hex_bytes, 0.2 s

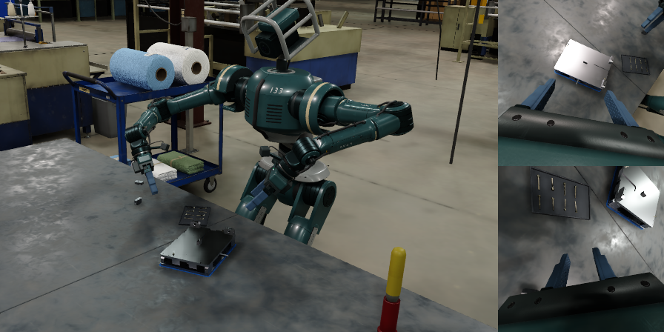R -306 723 1703, 36 83 -42, 16 -50 -85, 42. L 33 607 1389, -66 74 10, 15 0 99, 90. Base. Camera 816, 1 34 94, 100 -3 0

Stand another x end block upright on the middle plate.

6EC65573681195DA989E58008008008008008002E9800800800
